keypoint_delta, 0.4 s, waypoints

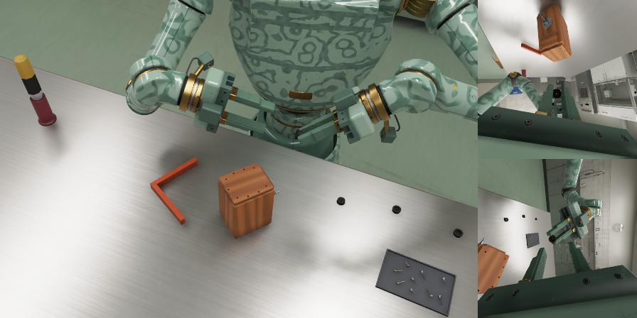R 47 627 607, 95 27 -17, 28 -96 4, 44. L 127 660 592, -85 52 -8, -10 -30 -95, 17. Base. Camera 933, 0 78 63, 100 0 0

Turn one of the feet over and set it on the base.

R516499496495508500501511511 L490495498492489532488474502 B500500500
